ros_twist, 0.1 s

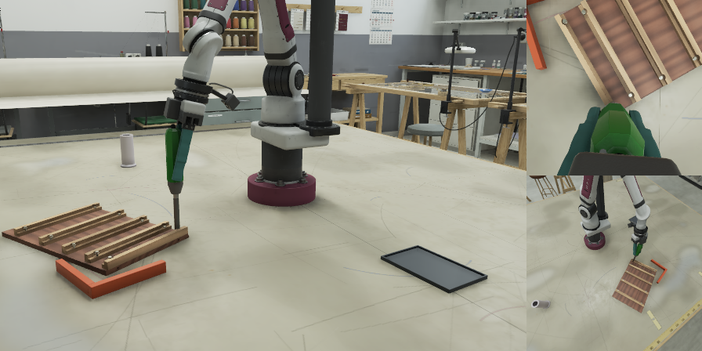R 316 160 137, 24 -2 -97, -8 -100 1, 29. Camera 574 1058 379, -43 -87 -26, -90 44 0

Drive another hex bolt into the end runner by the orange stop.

twist: {linear: {x: 0.000, y: 0.000, z: 0.000}, angular: {x: 0.00, y: 0.00, z: 0.00}}
gripper: {position: 0.000}
